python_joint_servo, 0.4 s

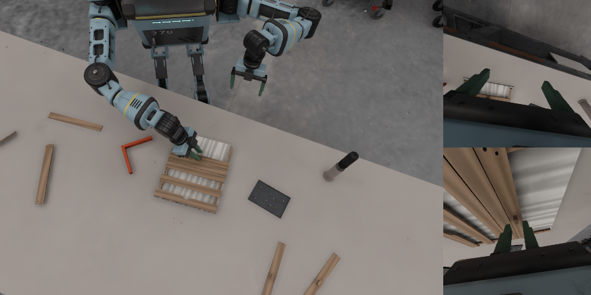R joints 111 10 -86 61 -92 57 -17, 660 41 813, 21 46 -86, -91 41 0, 24. L joints 116 65 -71 128 89 -93 38, 442 269 927, 18 -8 -98, 42 91 0, 110. Torso joints 340. Base. Camera 1105 25 1811, -42 10 -90, 15 99 5
right.servo_j([1.942, 0.167, -1.500, 1.072, -1.600, 1.003, -0.289])
right.gripper.move(0.024)
left.servo_j([2.020, 1.133, -1.245, 2.236, 1.550, -1.615, 0.655])
left.gripper.move(0.110)
torso.move(0.340)
base.move(0.000, 0.000, 0.000)

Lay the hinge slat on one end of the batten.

right.servo_j([1.970, 0.421, -1.531, 1.401, -1.612, 1.019, -0.192])
right.gripper.move(0.029)
left.servo_j([2.019, 1.134, -1.246, 2.236, 1.549, -1.614, 0.655])
